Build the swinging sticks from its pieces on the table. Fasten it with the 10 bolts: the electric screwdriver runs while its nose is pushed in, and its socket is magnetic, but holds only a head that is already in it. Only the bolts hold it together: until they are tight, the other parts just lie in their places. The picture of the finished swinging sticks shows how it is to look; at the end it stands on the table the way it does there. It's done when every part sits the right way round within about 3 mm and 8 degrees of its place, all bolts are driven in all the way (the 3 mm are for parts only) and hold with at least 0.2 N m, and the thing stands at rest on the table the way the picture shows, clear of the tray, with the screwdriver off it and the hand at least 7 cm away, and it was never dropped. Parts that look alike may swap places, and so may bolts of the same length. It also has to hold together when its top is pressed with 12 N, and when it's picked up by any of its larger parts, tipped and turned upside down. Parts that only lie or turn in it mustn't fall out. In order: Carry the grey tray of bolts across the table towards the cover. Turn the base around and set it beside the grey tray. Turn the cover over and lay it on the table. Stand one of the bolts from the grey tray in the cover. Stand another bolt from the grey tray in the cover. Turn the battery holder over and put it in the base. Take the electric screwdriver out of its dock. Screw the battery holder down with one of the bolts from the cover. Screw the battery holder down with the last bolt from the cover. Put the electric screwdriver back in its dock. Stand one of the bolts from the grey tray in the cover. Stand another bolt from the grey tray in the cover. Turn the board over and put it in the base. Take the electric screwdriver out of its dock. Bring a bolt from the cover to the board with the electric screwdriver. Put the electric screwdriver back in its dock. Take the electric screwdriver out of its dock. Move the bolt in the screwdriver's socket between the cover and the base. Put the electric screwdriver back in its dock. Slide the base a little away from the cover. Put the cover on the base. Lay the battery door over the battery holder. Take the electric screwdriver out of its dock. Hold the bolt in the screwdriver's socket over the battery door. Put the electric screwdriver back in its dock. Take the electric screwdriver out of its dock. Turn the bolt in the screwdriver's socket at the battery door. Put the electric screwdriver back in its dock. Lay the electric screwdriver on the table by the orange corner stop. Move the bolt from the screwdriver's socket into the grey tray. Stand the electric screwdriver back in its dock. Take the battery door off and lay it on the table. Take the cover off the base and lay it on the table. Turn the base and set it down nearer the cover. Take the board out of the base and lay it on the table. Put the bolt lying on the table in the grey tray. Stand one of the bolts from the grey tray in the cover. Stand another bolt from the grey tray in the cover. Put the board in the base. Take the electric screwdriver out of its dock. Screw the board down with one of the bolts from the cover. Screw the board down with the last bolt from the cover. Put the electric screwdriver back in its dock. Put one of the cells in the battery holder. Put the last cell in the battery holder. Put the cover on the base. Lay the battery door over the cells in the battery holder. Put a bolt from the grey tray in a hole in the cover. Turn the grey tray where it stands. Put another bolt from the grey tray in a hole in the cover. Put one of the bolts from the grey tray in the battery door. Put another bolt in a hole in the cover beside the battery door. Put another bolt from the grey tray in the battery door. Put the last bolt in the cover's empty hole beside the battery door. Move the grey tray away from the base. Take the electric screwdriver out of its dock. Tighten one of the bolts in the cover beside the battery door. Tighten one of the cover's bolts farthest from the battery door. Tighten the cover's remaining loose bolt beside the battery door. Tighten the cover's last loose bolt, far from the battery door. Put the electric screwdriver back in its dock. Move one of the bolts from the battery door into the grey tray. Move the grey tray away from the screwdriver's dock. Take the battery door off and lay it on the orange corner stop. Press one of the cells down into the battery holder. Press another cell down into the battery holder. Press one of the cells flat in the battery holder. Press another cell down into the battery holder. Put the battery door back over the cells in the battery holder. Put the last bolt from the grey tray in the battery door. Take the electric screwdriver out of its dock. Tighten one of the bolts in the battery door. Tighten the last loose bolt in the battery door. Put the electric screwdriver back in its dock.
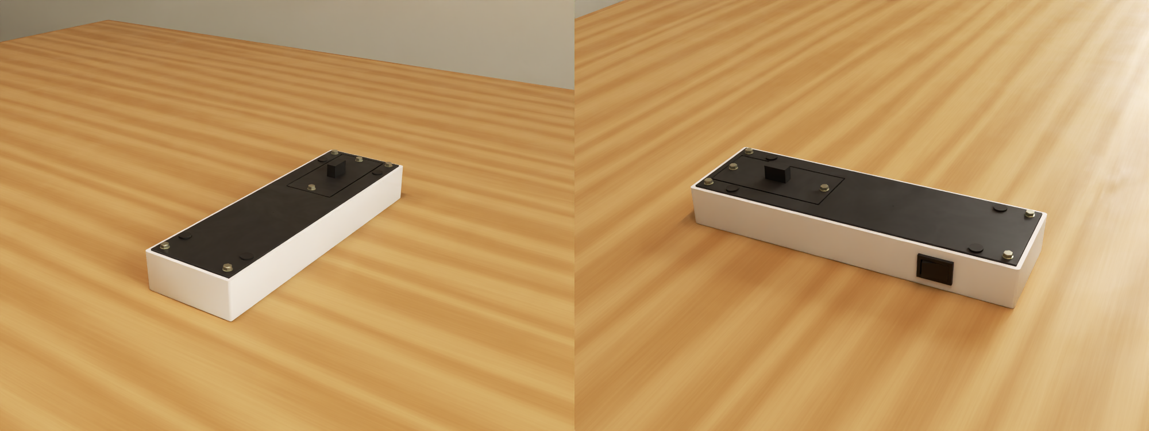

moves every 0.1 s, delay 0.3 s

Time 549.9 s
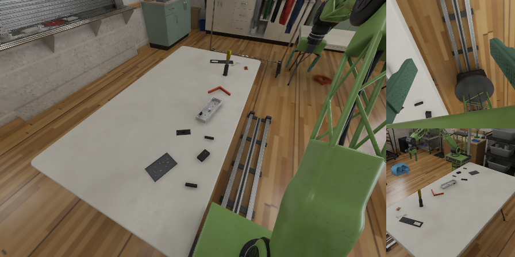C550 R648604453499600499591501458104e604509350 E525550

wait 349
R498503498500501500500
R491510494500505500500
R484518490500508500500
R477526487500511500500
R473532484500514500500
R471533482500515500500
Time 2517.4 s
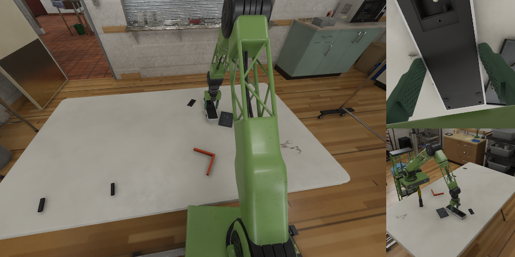C548 R532679464500600499600500510074e538523394 E502548

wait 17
R501501499
hold
hold
hold
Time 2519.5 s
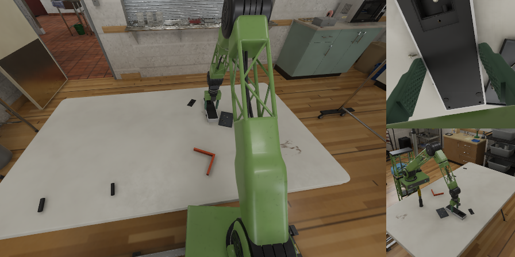C548 R532679464500600499600500510074e538523394 E502548

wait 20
R500501500
hold
hold
hold
hold
hold
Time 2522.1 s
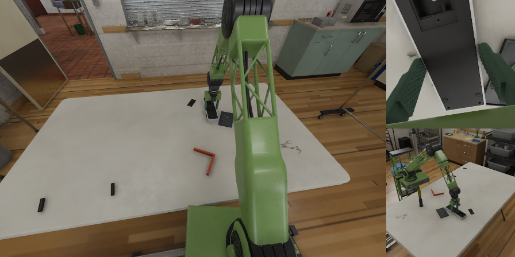C548 R532679464500600499600500510074e538523394 E502548

hold
hold
hold
hold
hold
hold
hold
hold
hold
hold
hold
hold
hold
hold
hold
hold
hold
hold
R499501500
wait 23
R500502500
hold
hold
hold
hold
hold
hold
hold
hold
hold
hold
hold
hold
hold
hold
hold
hold
hold
hold
hold
hold
hold
hold
R500503501
hold
hold
hold
hold
hold
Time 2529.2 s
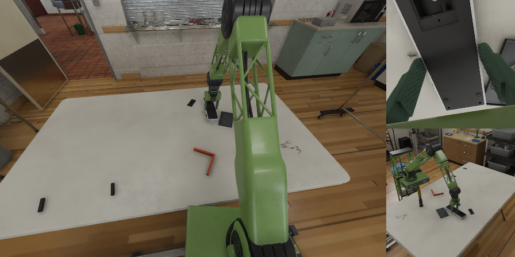C548 R532679464500600498600500510074e538524394 E502548

hold
hold
hold
hold
hold
hold
hold
hold
hold
hold
hold
hold
hold
hold
hold
hold
hold
hold
hold
R499503501
hold
hold
hold
hold
hold
hold
hold
hold
hold
hold
hold
hold
hold
hold
hold
hold
hold
hold
hold
R499504500
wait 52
R499505500500500500500
R500505500500500499500
hold
hold
hold
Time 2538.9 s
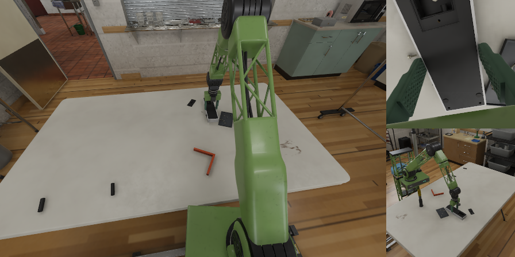C548 R532679464501600499600499510073e538524394 E502548

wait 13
R500505500500500499492
hold
hold
hold
hold
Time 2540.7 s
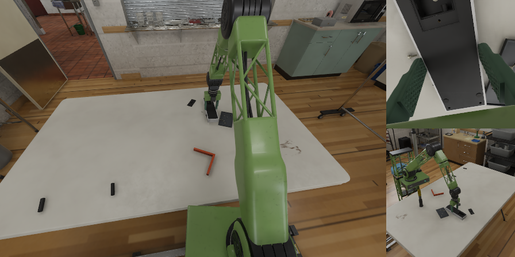C548 R532679464501600499600499510072e538524394 E502548

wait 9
R501504500
R501503500
R501501500
hold
R501499500
R501498500
R500497500
R500496500
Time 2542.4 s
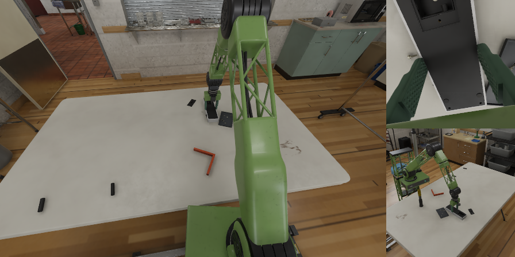C548 R532679464501600499600499510070e538524394 E502548

R500497500
hold
hold
hold
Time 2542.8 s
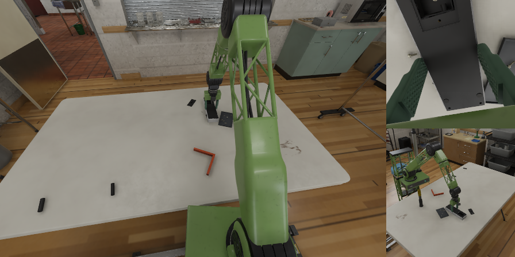C548 R532678464502600499599499510070e538523393 E502548

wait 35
R500498500
R500493500
R500489500
R501487500
R501488501500499500500
